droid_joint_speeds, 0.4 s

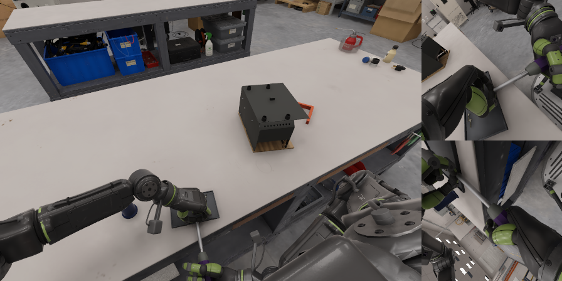R joints 28 50 -114 118 -91 -40 -77, 210 -14 37, 34 86 39, 36 27 -89, 0, tips 34 64 103, 20 39 67, 5 37 68, -9 32 65, -23 33 65. L joints 65 13 -97 89 94 -46 -36, 330 -105 1, -13 -1 -99, 23 97 -4, 0, tips 18 -41 106, 19 -54 107, 6 -44 66, -10 -42 58, -22 -41 53. Torso joints 397. Base. Head -26 46. Camera 94 -37 607, 62 -31 -72, -44 -90 0

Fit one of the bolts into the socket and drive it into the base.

[-0.01, 0.00, 0.00, 0.00, 0.00, -0.01, -0.01, 1.00, 0.000, 0.000, 0.000, 0.000, 0.000, 0.000, 0.000, 0.000, 0.000, 0.000, 0.000, 0.000, 0.000, 0.000, 0.000, 0.00, 0.00, 0.00, 0.00, 0.00, 0.00, 0.00, 0.99, 0.001, -0.002, -0.002, 0.000, 0.000, 0.000, 0.000, 0.000, -0.003, 0.000, 0.001, -0.002, 0.000, 0.000, 0.002, 0.000, 0.000, 0.000, 0.000, 0.00, 0.00]
